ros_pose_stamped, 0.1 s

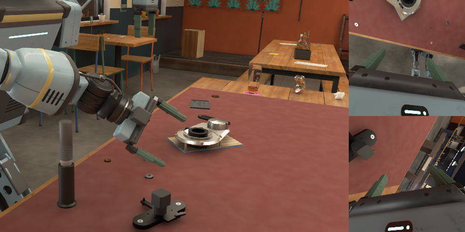R 644 -141 206, 77 38 -51, 17 66 74, 110. L 376 336 395, 0 0 -100, 0 -100 0, 110. Base. Camera 913 -991 532, -28 91 -29, 95 31 6
right_pose: {position: {x: 0.6443, y: -0.1410, z: 0.2057}, orientation: {x: 0.245, y: 0.834, z: 0.335, w: 0.363}}
right_gripper: {position: 0.1100}
left_pose: {position: {x: 0.3762, y: 0.3362, z: 0.3949}, orientation: {x: 1.000, y: 0.001, z: 0.000, w: 0.001}}
left_gripper: {position: 0.1100}
base: {forward: 0.0000, left: 0.0000, turn_left: 0.000}

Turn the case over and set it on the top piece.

right_pose: {position: {x: 0.6436, y: -0.1473, z: 0.2003}, orientation: {x: 0.260, y: 0.835, z: 0.325, w: 0.360}}
